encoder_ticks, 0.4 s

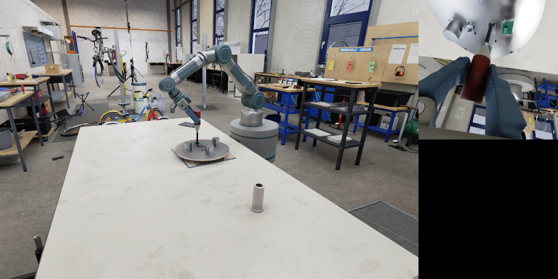R joints -11 39 81 16 96 -158, 499 164 193, -62 16 -77, -26 -97 1, 37. Torso joints 87. Base. Camera 941 1381 530, -37 -87 -33, -92 39 1
1921,2495,2971,2235,3143,256,37,87,0,0,2048

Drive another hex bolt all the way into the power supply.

1934,2517,2904,2231,3165,257,27,87,0,0,2048
